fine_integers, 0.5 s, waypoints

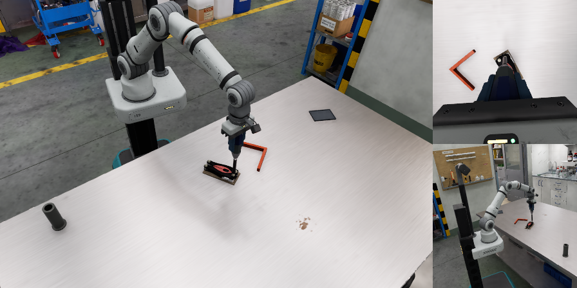R 654 220 201, 0 0 -100, 26 -97 0, 34. Base. Camera 1333 -184 979, -64 31 -70, 41 91 2
65374,21971,20072,31147,4093,9,3447,0,0,0

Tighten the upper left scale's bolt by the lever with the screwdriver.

65332,21927,19613,31146,4087,25,0,-22,0,2
